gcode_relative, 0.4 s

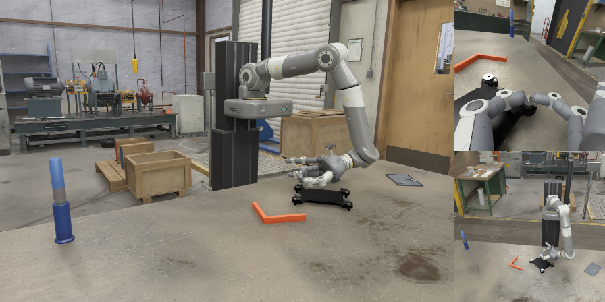R 475 -87 49, -31 -90 -30, -95 30 7, 12, tips 0 -18 157, 30 125 157, 0 17 160, -30 122 160. Base. Camera 1328 -952 426, -83 52 -22, 53 85 0

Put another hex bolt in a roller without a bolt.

G91 G1 X5.3 Y17.2 Z27.2 A2.6 B-0.7 C-0.5 S11.3
M100 (middle) 0.0 -1.1 0.0
